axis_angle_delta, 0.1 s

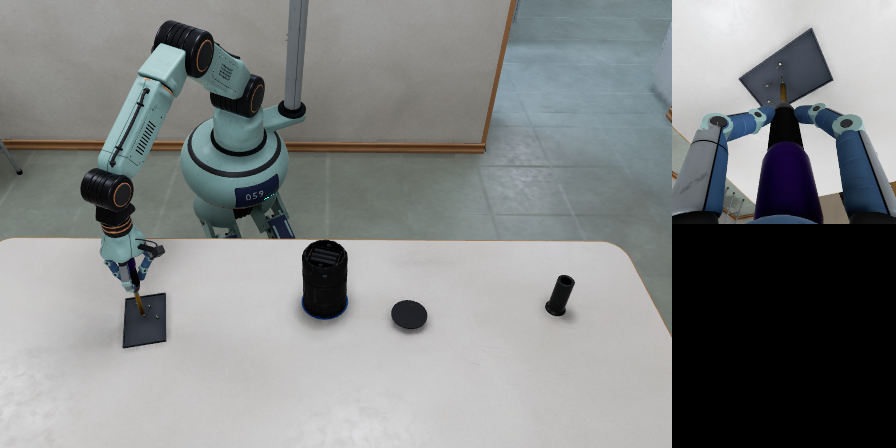R 337 -457 130, 1 -3 -100, 14 -99 3, 22, tips 0 -19 146, 17 11 146, -16 10 146. Base. Camera 1341 -573 1109, -62 41 -66, 54 84 1

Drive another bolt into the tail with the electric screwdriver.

position: 0.1 0.2 -0.3; gripper: 2.4; thumb: 0.0 3.2 -2.1; index: -3.7 -2.4 -3.3; middle: 3.6 -2.1 -3.3
